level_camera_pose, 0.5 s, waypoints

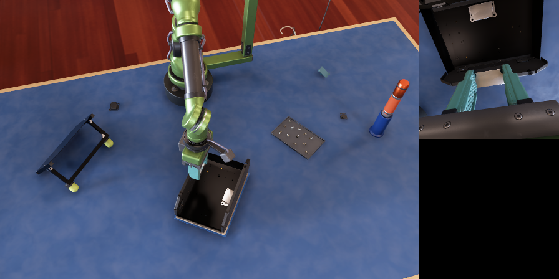R -30 955 573, 0 100 1, -35 1 -94, 43. Camera 1086, 0 82 57, 100 0 0
R492739393500600501465501406043

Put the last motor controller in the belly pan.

R493748393500600501465501406036
